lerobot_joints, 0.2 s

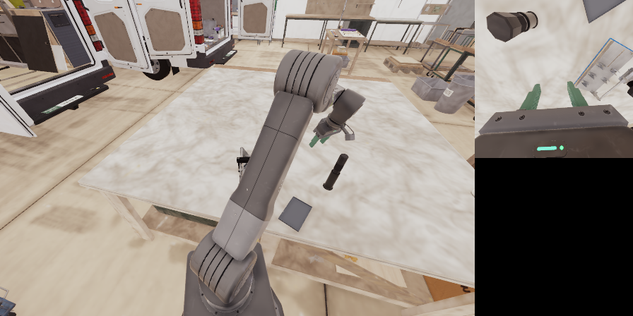R joints 45 45 59 16 68 -68, 501 -454 234, 27 9 -96, -31 95 0, 54. Torso joints 449. Base. Camera -87 -13 736, 73 -10 -68, -13 -99 0
{"j1.pos": 45.3, "j2.pos": 45.5, "j3.pos": 59.1, "j4.pos": 16.1, "j5.pos": 68.4, "j6.pos": -68.0, "grip.pos": 49, "t1.pos": 448.6, "forward.pos": 0.0, "left.pos": 0.0, "turn_left.pos": 0.0}

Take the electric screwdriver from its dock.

{"j1.pos": 47.0, "j2.pos": 46.5, "j3.pos": 55.3, "j4.pos": 7.4, "j5.pos": 73.1, "j6.pos": -54.1, "grip.pos": 49, "t1.pos": 448.5, "forward.pos": 0.1, "left.pos": 0.2, "turn_left.pos": 0.0}
